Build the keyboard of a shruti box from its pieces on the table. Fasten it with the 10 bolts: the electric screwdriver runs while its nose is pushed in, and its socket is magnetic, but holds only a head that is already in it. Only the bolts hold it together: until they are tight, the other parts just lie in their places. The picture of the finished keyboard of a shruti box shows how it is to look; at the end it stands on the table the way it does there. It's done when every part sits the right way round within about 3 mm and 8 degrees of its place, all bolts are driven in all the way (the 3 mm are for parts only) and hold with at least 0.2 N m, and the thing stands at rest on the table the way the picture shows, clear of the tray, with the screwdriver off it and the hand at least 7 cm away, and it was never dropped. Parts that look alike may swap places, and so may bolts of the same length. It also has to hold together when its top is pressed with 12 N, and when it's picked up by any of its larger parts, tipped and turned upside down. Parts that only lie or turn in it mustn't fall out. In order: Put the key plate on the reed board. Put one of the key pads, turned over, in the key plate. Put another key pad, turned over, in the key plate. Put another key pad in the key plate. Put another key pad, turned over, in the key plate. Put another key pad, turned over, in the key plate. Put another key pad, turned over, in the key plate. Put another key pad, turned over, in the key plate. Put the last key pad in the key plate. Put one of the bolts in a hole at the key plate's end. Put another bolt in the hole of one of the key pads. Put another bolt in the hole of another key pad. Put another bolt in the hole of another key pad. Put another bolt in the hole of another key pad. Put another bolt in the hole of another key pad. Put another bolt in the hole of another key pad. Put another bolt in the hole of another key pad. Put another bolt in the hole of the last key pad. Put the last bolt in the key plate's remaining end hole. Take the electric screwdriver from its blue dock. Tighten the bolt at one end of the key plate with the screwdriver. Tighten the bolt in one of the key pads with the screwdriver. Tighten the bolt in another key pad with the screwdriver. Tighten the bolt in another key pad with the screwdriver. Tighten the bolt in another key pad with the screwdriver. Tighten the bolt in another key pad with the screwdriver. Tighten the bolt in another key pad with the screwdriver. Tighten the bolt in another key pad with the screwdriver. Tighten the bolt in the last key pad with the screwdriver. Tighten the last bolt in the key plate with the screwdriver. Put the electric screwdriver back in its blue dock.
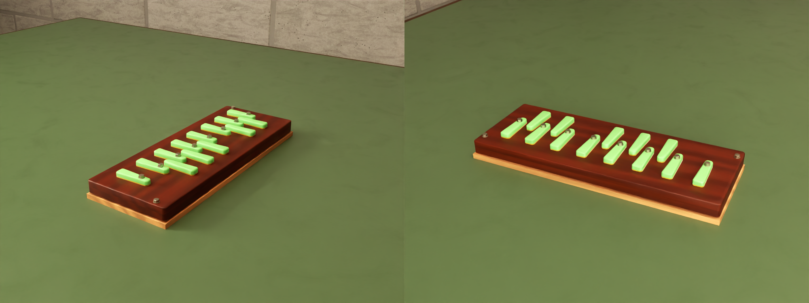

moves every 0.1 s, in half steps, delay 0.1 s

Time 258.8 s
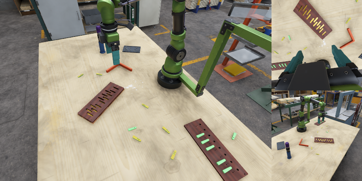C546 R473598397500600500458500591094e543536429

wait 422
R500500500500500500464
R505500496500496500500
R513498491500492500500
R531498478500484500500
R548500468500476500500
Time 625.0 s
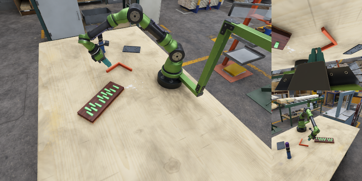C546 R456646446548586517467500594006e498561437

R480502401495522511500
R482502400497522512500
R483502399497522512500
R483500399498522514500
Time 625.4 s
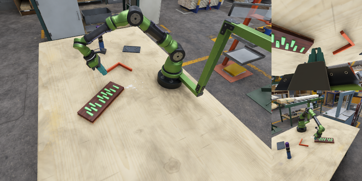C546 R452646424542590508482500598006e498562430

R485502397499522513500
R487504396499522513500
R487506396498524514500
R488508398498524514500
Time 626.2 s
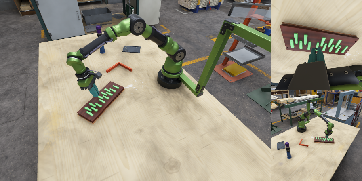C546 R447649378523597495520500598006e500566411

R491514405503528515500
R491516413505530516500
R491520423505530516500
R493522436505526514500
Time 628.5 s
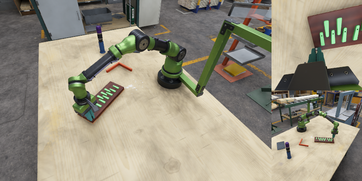C546 R444657352505600497551500586006e503574395

R500502500504500505500
R500502500505500506500
R500502500506500508500
R500504500508500514500
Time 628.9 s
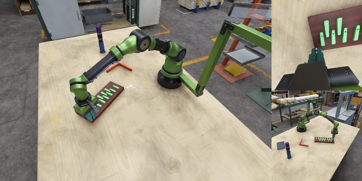C546 R444658352501600499551500586006e504574394

R502502499510500517500
R502502499511500519500
R502502499511500519500
R502504499511500519500
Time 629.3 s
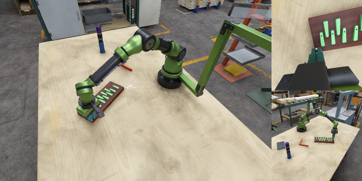C546 R444658352488599507551500586006e508571391

R502504499510500517500
R502502499508500514500
R502500499505500511500
hold
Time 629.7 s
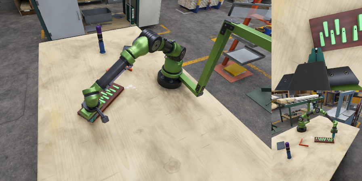C546 R445659352476596514551500586006e515570386

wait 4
R502500499500500500514
R502500499500500500505
hold
hold
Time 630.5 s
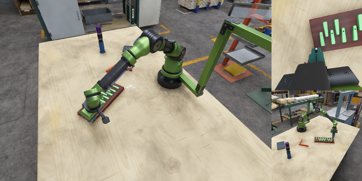C546 R445659352475596514551500586006e515570386

hold
hold
hold
hold
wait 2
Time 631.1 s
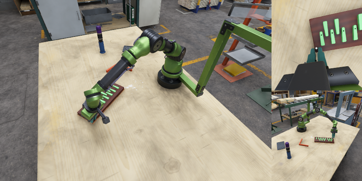C546 R445659351475596514551500586011e515570386

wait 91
R500498500
R501492504499500498504
R501482512499496496500
R503474525498492494500
R507468544495486489500
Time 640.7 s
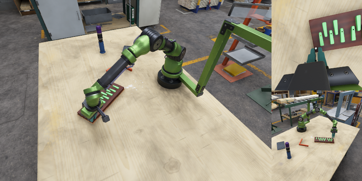C546 R445657353476596514550500587011e515568387

R512466561491482484500
R512470578492480481500
R515478588493480480500
R515484593493480480500
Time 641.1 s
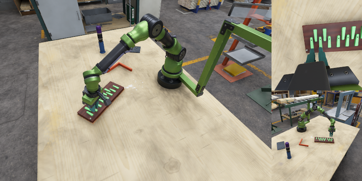C546 R447650367486599505537500593015e514556402

R516488594494480482500
R515490595496482481503
R516492597496482481500
R516494597497482482500
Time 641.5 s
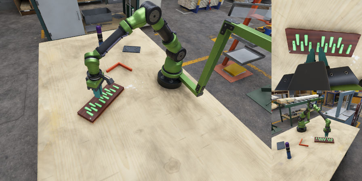C546 R451647387499600500524500597015e513551415

R517498599498482484500
R517498599498482484494
R518498600500484483500
R518496600500484483500
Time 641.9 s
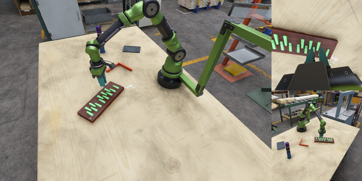C546 R454647408511599498511500599018e513549425

R518498600500484483504
R521500601501484484500
R522500602501484484500
R524500601501484484500
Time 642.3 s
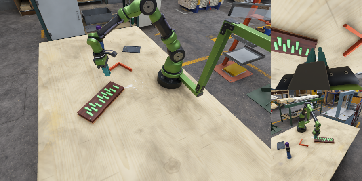C546 R458646427522598500500500600012e512549431

R524500601501486484500
R528502600502486486500
R531504601502484486500
R534504599502484486500
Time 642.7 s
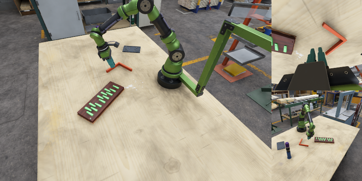C546 R464646451533594504488500599012e510551439

R534504599504486485500
R539506598504484485500
R540506597504484485500
R543506597505484484500
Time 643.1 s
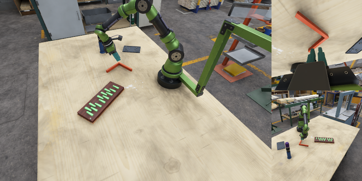C546 R471647470541591509478500598012e509552444

R542508596505482484500
R545510596505482484500
R546512595507482483500
R548516594510480483500
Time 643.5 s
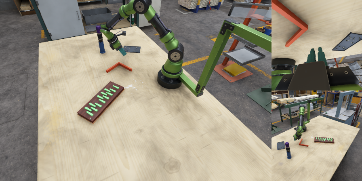C546 R480649490550585518466500594012e507555450

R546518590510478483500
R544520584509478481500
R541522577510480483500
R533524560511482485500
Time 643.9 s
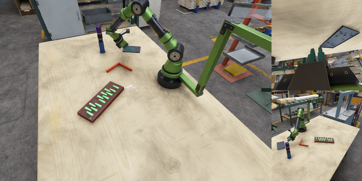C546 R490653510557576531452500588012e504559455

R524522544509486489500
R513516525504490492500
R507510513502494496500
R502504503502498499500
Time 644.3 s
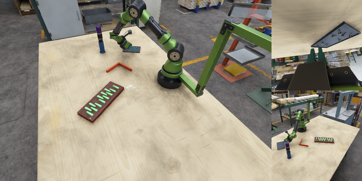C546 R496657520560569541443500582012e501563457

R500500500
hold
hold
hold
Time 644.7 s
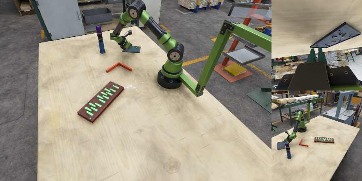C546 R496658520560569542442500582012e500564457

hold
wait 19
R506502505
R517504513
R530508521
